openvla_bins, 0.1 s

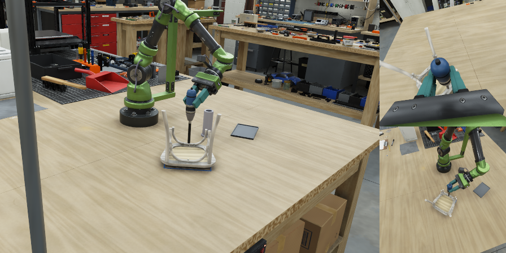R 6 -87 1348, -57 74 -36, -74 -28 61, 35. Camera 596, 6 -93 -36

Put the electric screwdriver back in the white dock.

128 126 127 128 126 127 68
